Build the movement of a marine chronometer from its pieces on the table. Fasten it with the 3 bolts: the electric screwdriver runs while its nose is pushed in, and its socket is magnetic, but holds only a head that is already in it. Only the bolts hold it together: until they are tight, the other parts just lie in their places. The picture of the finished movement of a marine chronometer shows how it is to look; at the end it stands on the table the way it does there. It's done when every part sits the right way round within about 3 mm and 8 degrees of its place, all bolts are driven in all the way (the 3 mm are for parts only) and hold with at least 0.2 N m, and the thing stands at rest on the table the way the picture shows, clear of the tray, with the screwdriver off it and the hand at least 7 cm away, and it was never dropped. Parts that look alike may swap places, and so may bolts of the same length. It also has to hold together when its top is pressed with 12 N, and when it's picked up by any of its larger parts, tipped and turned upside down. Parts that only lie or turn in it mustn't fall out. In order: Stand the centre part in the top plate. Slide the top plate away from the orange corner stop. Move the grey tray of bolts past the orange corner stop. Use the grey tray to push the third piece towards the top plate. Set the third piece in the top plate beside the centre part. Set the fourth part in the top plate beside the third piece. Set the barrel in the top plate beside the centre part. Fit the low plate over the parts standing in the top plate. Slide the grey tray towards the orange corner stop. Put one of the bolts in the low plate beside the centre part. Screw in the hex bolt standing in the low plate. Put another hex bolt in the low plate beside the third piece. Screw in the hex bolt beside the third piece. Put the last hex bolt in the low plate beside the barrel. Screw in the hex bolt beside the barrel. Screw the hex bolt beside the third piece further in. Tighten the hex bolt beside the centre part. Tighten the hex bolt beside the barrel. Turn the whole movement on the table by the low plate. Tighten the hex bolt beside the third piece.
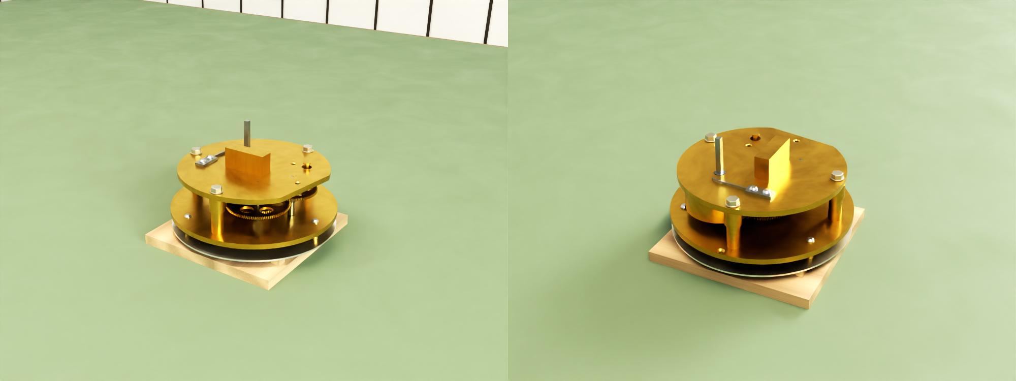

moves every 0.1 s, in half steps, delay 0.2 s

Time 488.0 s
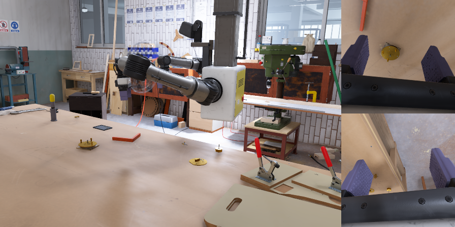C513 R494570765508599491565502576093e562537804 L438571646507600496490496401086e464523568

B502522410
B501522411
B500523411
B498523411
B496522410
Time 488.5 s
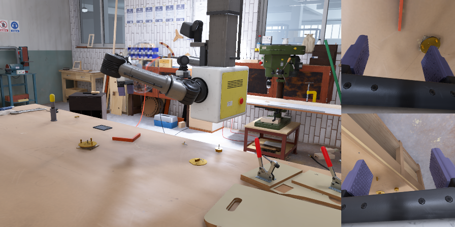C513 R526571776504599489586502550093e603537791 L435571682505600493458496410086e433523599

B495520412
B495520413
B494519414
B492517415
B491516417
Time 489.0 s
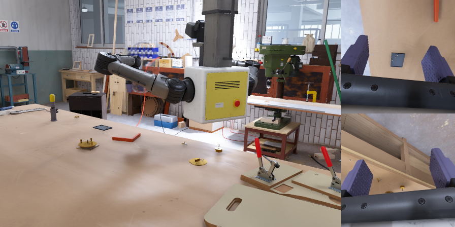C513 R563570773501599488598502520093e640537762 L446571713503600492431496428086e417523636

B491515418
B491513420
B491511422
B491510425
B492509427
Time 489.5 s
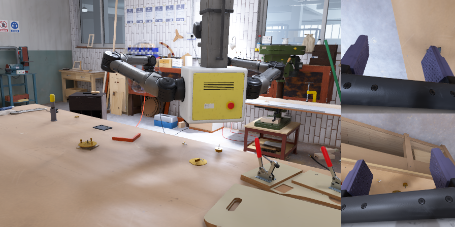C513 R594571760497599488600502492093e668537725 L465571735500600492414496450086e417523672

B492508429
B492506432
B493505435
B494504438
B494503441
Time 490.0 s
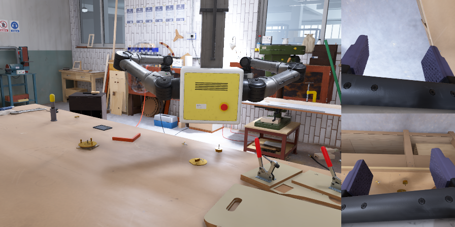C513 R625571738494599490593502464093e685537686 L495571751498600492403496477086e429523702

B494503444
B495503448
B496502451
B497501455
B497501458
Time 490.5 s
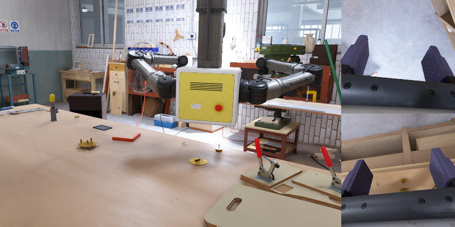C513 R645571717492599491584502445093e692537654 L520571757496600493400496497086e446523724

B498501463
B498500467
B498500471
B499501474
B499500478
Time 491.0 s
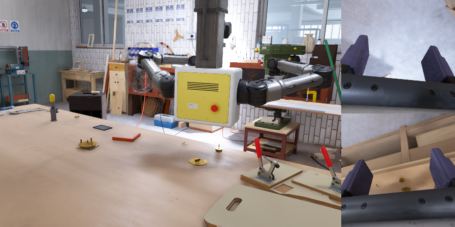C513 R656571702491599492575502434093e694537631 L538571759495600493401496512086e461523736

B499500482
B499500487
B500500491
B500500495
hold
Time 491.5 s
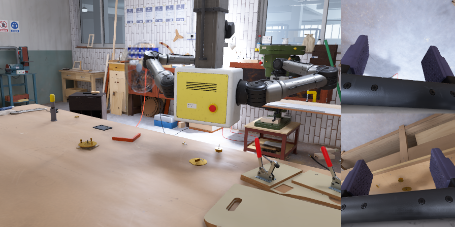C513 R661570694490599493571502429093e694537619 L547571759495600494402496518086e469523742

hold
hold
hold
hold
hold
hold
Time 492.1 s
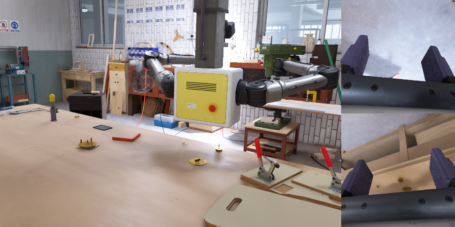C513 R661571693490599493570502429093e694537618 L548571759495600494402496519086e470523743

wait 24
E504499
E520493
E547483
E579472
E609461
E634453
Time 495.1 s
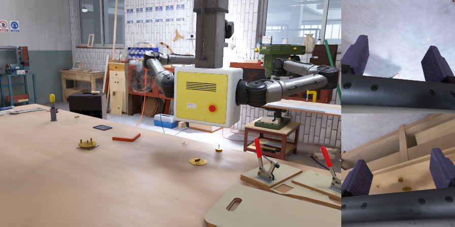C513 R661570693490599493570502429093e694537618 L548571759495600494402496519086e470523743

E652446
E660443
E660443
E649447
E630454
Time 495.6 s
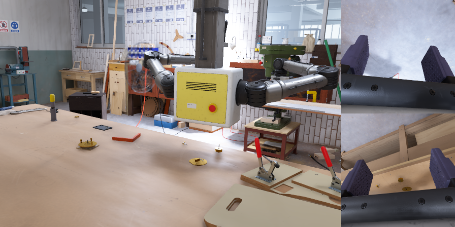C513 R661570693490599493570502429093e694537618 L548571759495600494402496519086e470523743

E603463
E571475
hold
hold
hold
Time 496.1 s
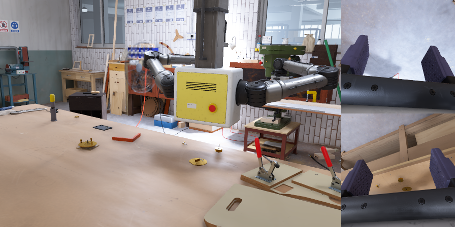C513 R661570693490599493570502429093e694537618 L548571759495600494402496519086e470523743

hold
hold
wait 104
L500504503502502499500
L499510508503504498500
L496516515505508494500
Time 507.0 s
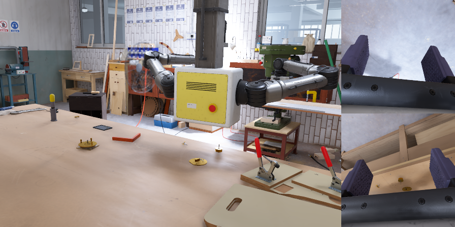C513 R661570693490599493570502429093e694537618 L548571759495600494402496519086e470523743

L495524521509514492500e482528503
L491534528512518489500
L488540535515522487500
L484544540520526486500e466548500
L480550545524530488500
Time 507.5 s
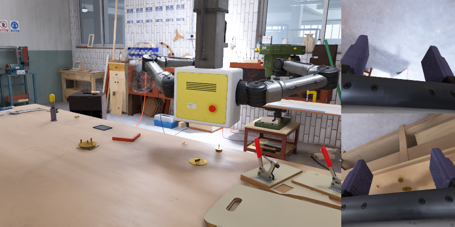C513 R661571693490599493570502429093e694537618 L547576763501600500404501528086e467529743

L474552550528534488500e454558490
L466552553534536489500e447562483
L456552555539538493500e441562475
L448550555545542498500
L437546553549544505500e435554460
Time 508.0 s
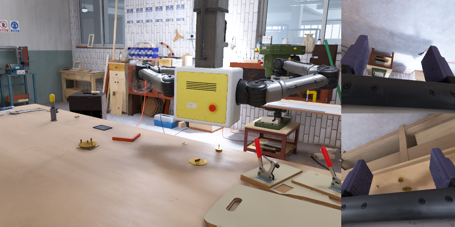C513 R661570693490599493570502429093e694536618 L540590778516596524418499558086e456543741

L424538553554544511500
L409536548555542520500e428544443
Re502492499 L395530542555538530500
L378530534552534539500e430522427
Re502492499 L365524526546528546500e432512420
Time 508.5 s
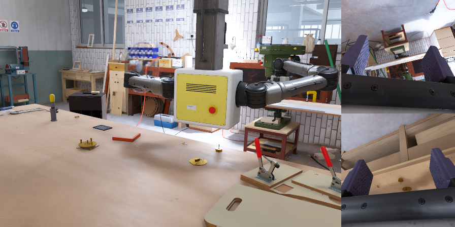C513 R661571693490599493570502429093e694538618 L522600791523579557449460576086e439555730

L352526515538522551500e437502417
L344514506533516555500e444472420
Re501504502 L336510499527512559500e451464419
L333502487522510563500e460452421
L316492474517510576500e462434414
